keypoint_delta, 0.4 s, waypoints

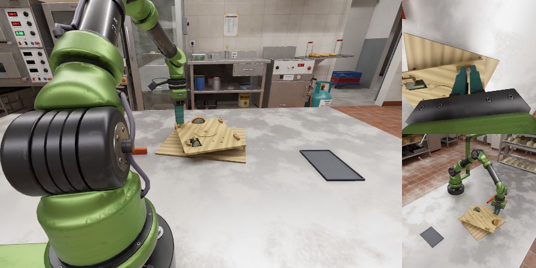R -86 255 674, 0 100 0, -26 0 97, 11. Camera 314, -1 43 90, 100 1 0

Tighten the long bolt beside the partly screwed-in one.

R498499503516501512484501491
